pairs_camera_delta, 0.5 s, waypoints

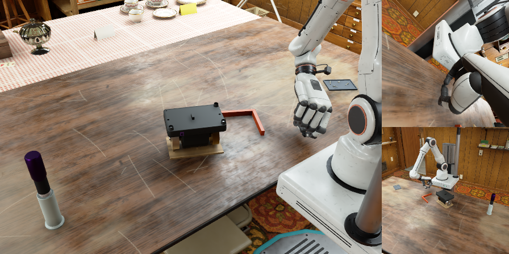R 366 27 1204, -26 90 34, 29 41 -86, 1, tips 24 50 154, 26 80 157, 9 63 91, -14 60 82, -31 59 74. Camera 766, 0 -80 -60

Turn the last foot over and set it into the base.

position x=+29 y=-10 z=+18 rotation rx=+3.7 ry=+22.4 rz=-9.7 grip=-1 thumb thumb_x=+1 thumb_y=+5 thumb_z=-2 index index_x=+1 index_y=-4 index_z=-2 middle middle_x=+0 middle_y=+0 middle_z=+1 ring ring_x=+0 ring_y=+0 ring_z=+0 little little_x=+1 little_y=+0 little_z=+0
